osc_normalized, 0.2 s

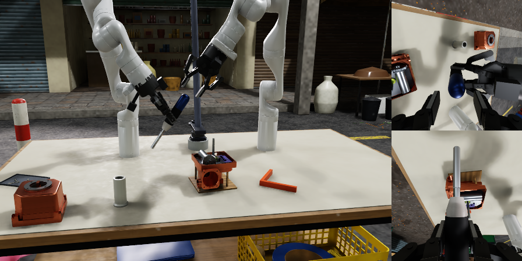R 477 -175 271, 0 58 -81, -100 0 0, 32. L 481 -97 365, -1 -58 -81, 0 -81 58, 51. Camera 1592 -265 513, -96 15 -25, 16 99 0

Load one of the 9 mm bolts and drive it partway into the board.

[0.000, 0.000, 0.000, 0.000, 0.000, 0.000, 1.00, -0.009, -0.015, -0.019, 0.007, -0.001, 0.000, -0.19]
